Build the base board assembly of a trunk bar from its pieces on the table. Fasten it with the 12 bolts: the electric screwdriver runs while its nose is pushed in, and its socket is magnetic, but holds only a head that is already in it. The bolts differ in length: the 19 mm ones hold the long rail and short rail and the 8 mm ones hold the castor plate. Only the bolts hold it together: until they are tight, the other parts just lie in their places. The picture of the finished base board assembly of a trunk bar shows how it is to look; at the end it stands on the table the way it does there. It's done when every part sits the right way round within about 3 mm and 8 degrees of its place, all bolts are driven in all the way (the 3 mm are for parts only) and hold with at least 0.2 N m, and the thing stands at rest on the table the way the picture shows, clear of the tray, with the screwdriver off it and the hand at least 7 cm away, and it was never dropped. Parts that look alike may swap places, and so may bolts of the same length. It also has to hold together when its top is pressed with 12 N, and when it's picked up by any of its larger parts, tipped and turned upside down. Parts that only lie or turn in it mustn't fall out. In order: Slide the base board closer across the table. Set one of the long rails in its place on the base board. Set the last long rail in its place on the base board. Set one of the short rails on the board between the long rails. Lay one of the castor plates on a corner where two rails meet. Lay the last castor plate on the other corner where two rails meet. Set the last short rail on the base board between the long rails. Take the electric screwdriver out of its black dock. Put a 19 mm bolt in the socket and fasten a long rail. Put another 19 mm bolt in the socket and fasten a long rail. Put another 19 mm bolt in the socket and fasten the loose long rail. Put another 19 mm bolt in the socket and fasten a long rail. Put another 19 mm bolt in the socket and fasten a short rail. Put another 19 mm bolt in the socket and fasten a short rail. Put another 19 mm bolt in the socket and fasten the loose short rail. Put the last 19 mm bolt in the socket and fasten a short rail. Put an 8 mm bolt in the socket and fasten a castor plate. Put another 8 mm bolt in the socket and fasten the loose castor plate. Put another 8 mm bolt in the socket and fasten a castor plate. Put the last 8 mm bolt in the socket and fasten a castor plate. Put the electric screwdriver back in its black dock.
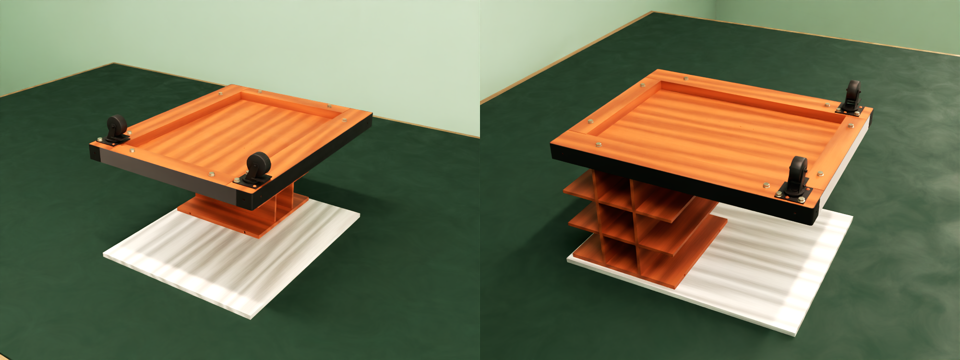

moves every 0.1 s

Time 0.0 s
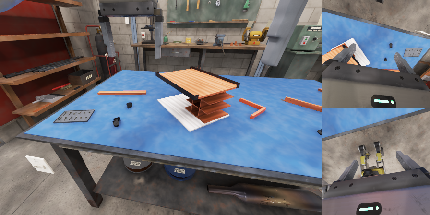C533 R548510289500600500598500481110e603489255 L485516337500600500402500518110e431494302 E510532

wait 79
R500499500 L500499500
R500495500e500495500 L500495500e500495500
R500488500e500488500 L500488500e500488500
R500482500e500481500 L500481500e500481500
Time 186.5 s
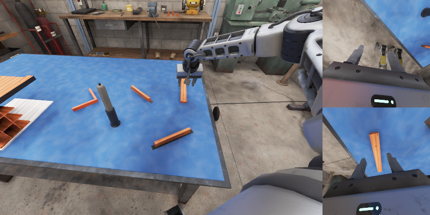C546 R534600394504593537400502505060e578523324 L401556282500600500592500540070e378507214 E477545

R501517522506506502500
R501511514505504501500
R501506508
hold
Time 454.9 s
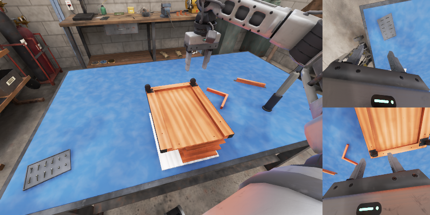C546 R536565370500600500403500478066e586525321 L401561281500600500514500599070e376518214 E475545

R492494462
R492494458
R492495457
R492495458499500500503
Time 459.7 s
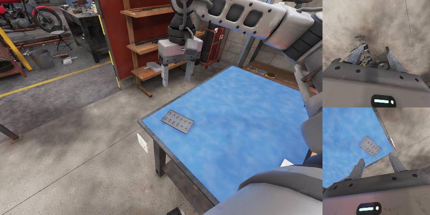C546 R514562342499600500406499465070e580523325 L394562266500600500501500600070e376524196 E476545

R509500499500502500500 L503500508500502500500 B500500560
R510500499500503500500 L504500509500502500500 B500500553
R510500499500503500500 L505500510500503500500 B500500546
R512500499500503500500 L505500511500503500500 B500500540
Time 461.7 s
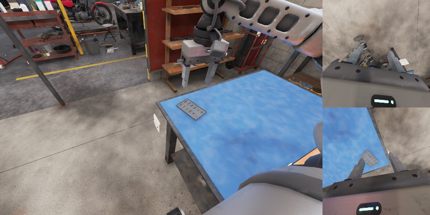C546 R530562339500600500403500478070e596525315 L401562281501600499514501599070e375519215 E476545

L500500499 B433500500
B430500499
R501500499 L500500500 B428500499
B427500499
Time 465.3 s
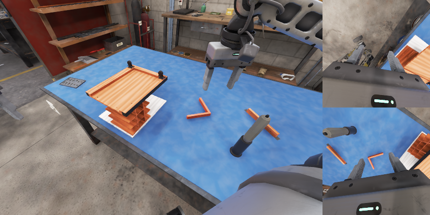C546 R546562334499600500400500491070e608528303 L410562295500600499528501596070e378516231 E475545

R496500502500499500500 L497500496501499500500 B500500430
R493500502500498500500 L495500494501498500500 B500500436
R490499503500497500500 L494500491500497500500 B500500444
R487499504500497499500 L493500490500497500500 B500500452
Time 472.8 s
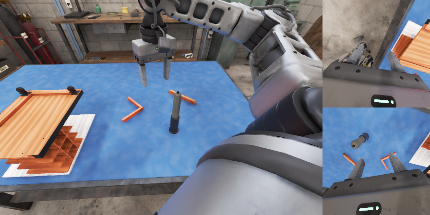C546 R497562343500600500413500451070e567525339 L391562249500600500485500599070e386519178 E458545

R505505506500499500500
R510511513500497500503
R516517521500496500500
R520521527500495500495
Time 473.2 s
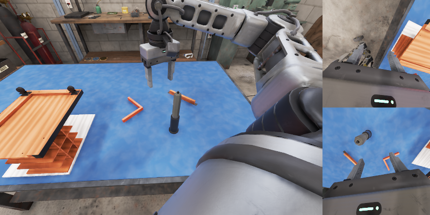C546 R502567350500600500415500447073e570527338 L391562249500600500485500599070e386519178 E458545

R523526530500494500500
R525529531500493500493
R526528531500493500500
R525527531500493500500
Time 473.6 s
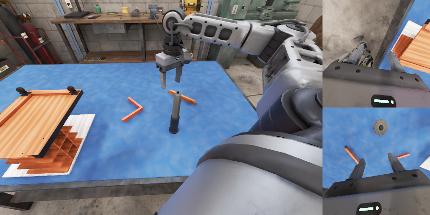C546 R513579363500600500421500438066e578530335 L391562249500600500485500599070e386519178 E458545

R525527531501494500500
R525527531501494500500
R526526532501493500500
R525527533500493500496
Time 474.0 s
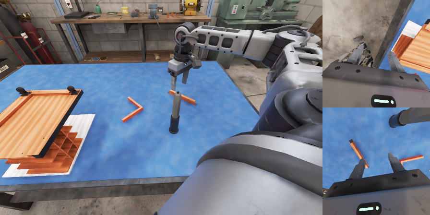C546 R522589375500600500427500432066e581533333 L391562249500600500485500599070e386519178 E458545

R525527533500493500500
R526526533500493500500
R526525532501494500500
R524525530501494500500
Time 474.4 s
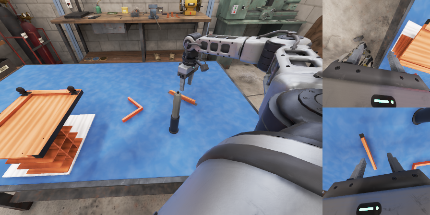C546 R535601390500600500434500425062e579535334 L391562249500600500485500599070e386519178 E458545

R520523526501494500500e490503506
R515519521500495500503
R510512515501497501500
R507508509501498500495
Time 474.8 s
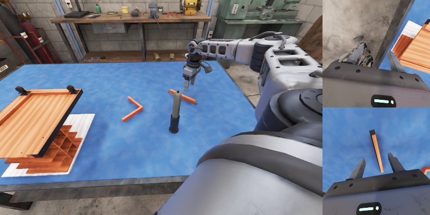C546 R541607398500600500439500421065e575536336 L391561249500600500485500599070e386519178 E458545

R504504504
R501501502500500500500
hold
hold
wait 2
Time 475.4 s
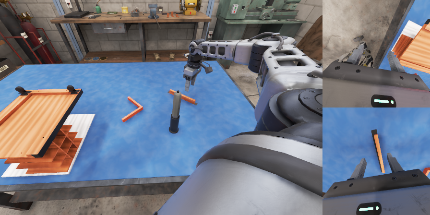C546 R542608399500600500440500420060e574537336 L391561249500600500485500599070e386519178 E458545

hold
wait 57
R500501500500500500488
R498506498
R496513496500500500483
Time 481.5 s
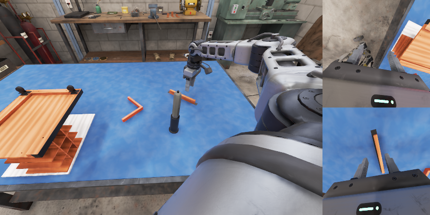C546 R541610398500600500440500420034e574537336 L391561249500600500485500599070e386519178 E458545

R495521495
R496527496500500499495
R497525497
R497519498
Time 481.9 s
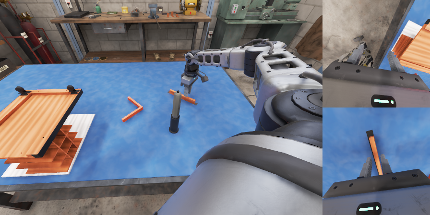C546 R540620397501600500440501420026e572540337 L391561249500600500485500599070e386519178 E458545

R499515499
R501515500
R501515500
R501513500
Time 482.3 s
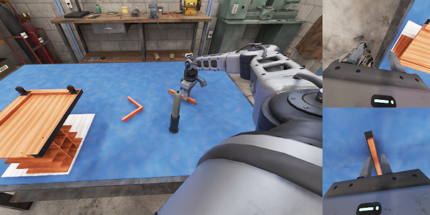C546 R540627397501600500440501420026e570543338 L391561249500600500485500599070e386519178 E458545

R500508500
hold
hold
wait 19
R500500500500500500474
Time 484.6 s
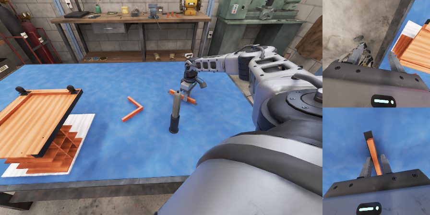C546 R540628397501600500440501420026e569544338 L391561249500600500485500599070e386519178 E458545

hold
hold
hold
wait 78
E511500
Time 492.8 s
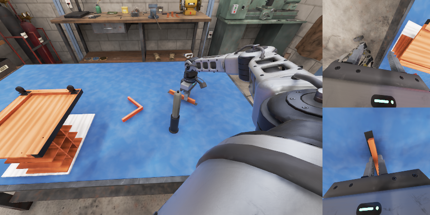C546 R540628397501600500440501420012e569544338 L391561249500600500485500599070e386519178 E458545

E537500
E571500
E602500
E619500
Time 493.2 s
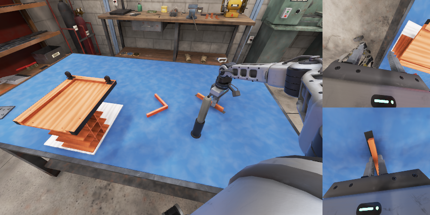C546 R587628378501600500419501442012e598544313 L401561281500600500515500599070e375519215 E476545

E618500
E598500
E565500
hold
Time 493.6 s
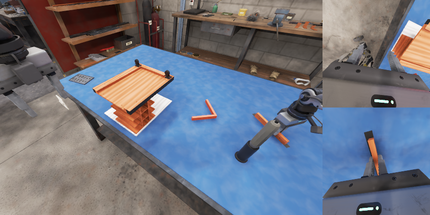C546 R637628332501600500402501478012e622544269 L428561316500600500552500585070e379519265 E498545

hold
hold
hold
hold
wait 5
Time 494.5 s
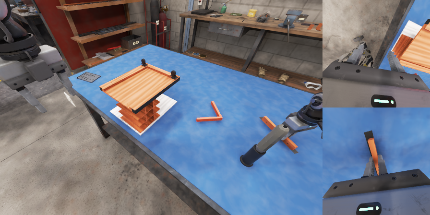C546 R640628329501600500402501481012e622544265 L430561318500600500554500584070e380519268 E500545

R499496500 L502499501500504499500
R499487500 L506497502499513497500
R497476500 L510495503498521495500
R494465501500501501500 L513494504498526494500
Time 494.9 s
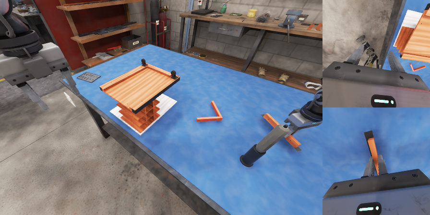C546 R639623329501600500402501481012e624541263 L433560319504600498568499574070e381518269 E500545

R491457501 L514494505499528494503
R489453500499501502500 L514493506500528493500e506496509
R486453499498501503500 L514492506500528492495
R483453499498502504500 L514492505501529492500
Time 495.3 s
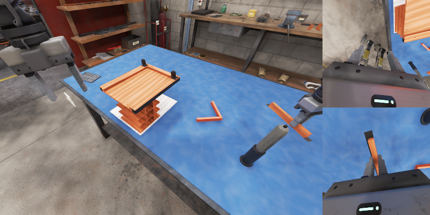C546 R634604329498600499402498482012e626536259 L439557321512599494591491540068e383518273 E500545

R478454500498502504500 L514493505501528492500
R473457499497502504500 L515492504502528492500
R469460499496502505500 L515492503503528492500
R465464498496503506500 L514493504503528491500
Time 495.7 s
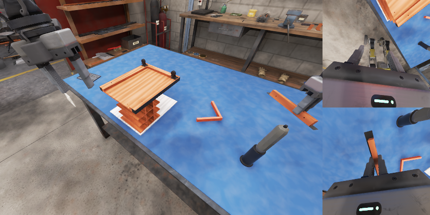C546 R622583329491599495401490486012e626532259 L446553323521597489597478494068e386518278 E500545

R461469498496504507500 L513493505503527491503
R457474499496504507500e497492508 L513493505504527490500
R454479500496504508500 L514493504505527490495
R451484499495504508500 L515493504506527490500
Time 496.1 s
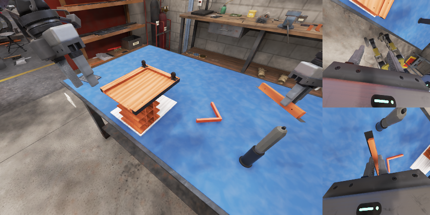C546 R603574328480597490402479493012e625530262 L452552325530594484583466455066e388520281 E500545

R450487497494504509500 L515493504507527490500
R450486497495504509500 L513492505507526489500
R451486497495504508500 L513492505507526489500
R452486498494504508500e492496515 L513492505507526489500
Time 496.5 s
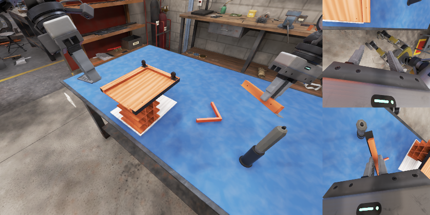C546 R584569327469594485405469500012e622530268 L457549326537591481557462428066e392522285 E500545

R451487499494504508500 L514492505508525488503
R450487498494504508500 L514493504509525488500
R450487497494504508500 L514493503510525488495
R450487498494504508500 L513491504510524487500
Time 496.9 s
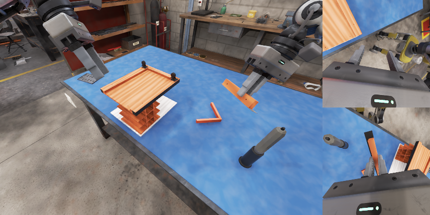C546 R561564326456587478410457510012e618530275 L463546328546586476515467407064e395524289 E500545

R450487497494504508500e487496517 L513491504511524487500
R449486498494504508500 L513491505511524487500
R448485499494504508500 L514491505512524487500
R449486500494503508500 L514491506512523486500
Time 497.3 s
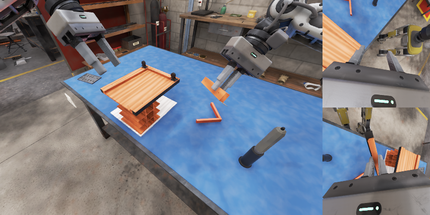C546 R538558326446579473416449519012e612529283 L469542330553580473476484404064e399526293 E500545

R450486500494503508500 L514492506513522486503
R452486500494504507500 L514493505513522486500
R453485499493504507500e479497517 L513493504513521486495
R452484499493503508500 L513492504514521486500e510505507
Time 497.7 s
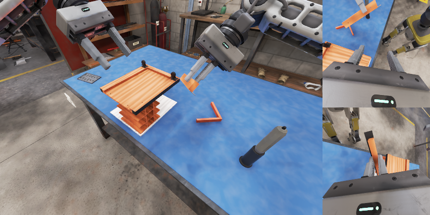C546 R520551326437572469422444527012e603528291 L474538332559575470449506414067e404529296 E500545

R453484499494503507500e477498516 L513492505515521485494
R458485498495503506500 L514491505515520485500e510502506
R468491498495502505500 L514494505515519485500
R479492499497501504500 L515491505516519485500
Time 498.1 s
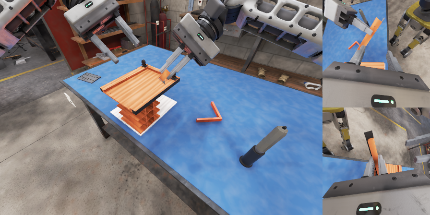C546 R502545325430562465429439535012e594526297 L481534335566567466430540441061e408530299 E500545

R489497498498501502500 L516496503515518486500
R496498500 L518500501514515487500
L517503498510511490500
L513505496505506495500
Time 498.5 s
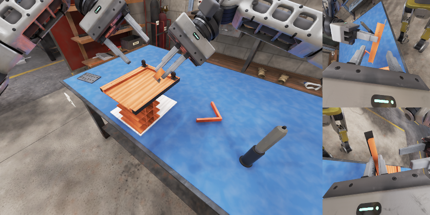C546 R500544325429561466430439537012e592527298 L487534335570562464429559463061e413533302 E500545

L508505496502502498500
hold
hold
L500500500
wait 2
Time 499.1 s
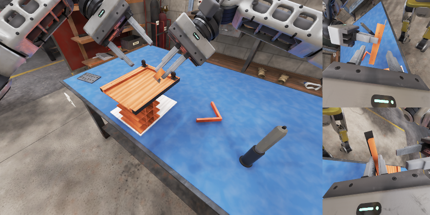C546 R500544325429561466430439536012e592527298 L489535334570561464429561465061e413535302 E500545

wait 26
L501501500500500500492
L505506501
L510513502500499499488
L514519501
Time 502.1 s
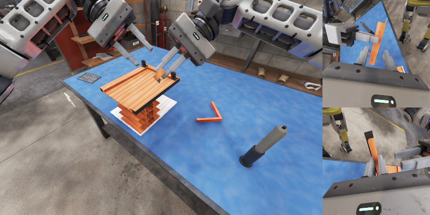C546 R500544325429561466430439536012e592527298 L491537334571561464429561465042e414536302 E500545

L516521500500499499497
L515518499
L512513498
L510509497
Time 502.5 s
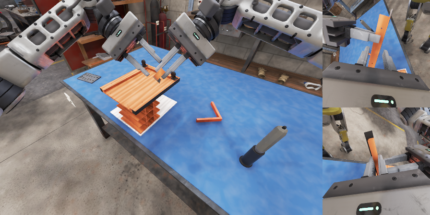C546 R500544325429561466430439536012e592527298 L497545334572560465430562464038e415541302 E500545

L508508495
L508507495
L507506497
L504504498
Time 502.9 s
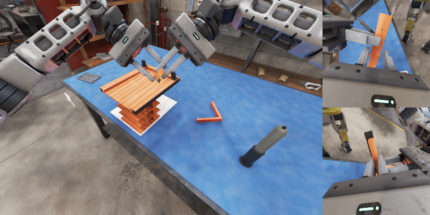C546 R500544325429561466430439536012e592527298 L501548332572560465430562464038e416542302 E500545

hold
L500500500
hold
L500500500500500500462
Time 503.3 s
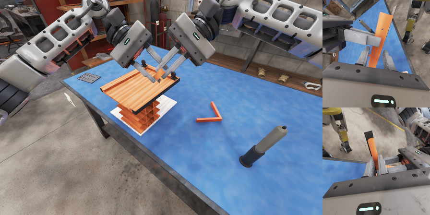C546 R500544325429561466430439536012e592527298 L501549332572560465430562464038e416543302 E500545

hold
hold
hold
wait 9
R500500500500500500514
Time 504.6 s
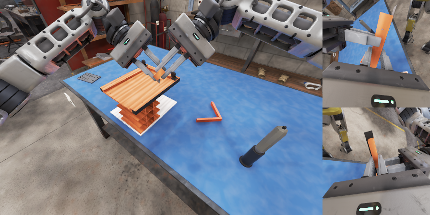C546 R500544325429561465430439536012e592527298 L501549332572560465430562464024e416543302 E500545

hold
hold
R500500500
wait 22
R501499501
R507495503
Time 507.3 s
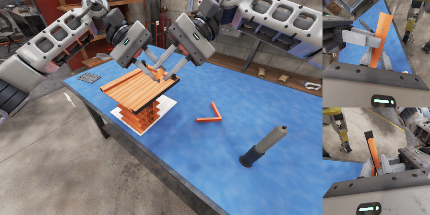C546 R500544325429561465430439536026e592527298 L501549332572560465430562464024e416543302 E500545

R514490505501500500505
R525485509501500498500
R534484510502500496500
R542492507504500492500
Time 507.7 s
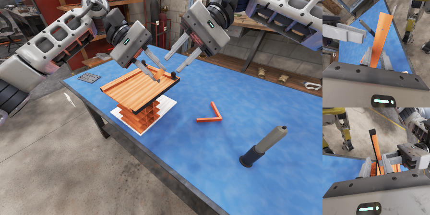C546 R508539328430563466429440536031e595524296 L501549332572560465430562464024e416543302 E500545

R548503502506500488510 L499500501
R550513496507500485500 L493504504500498505500
R549520492508500483507 L486508507500496511500
R548522490509500481500 L477514512500493517500
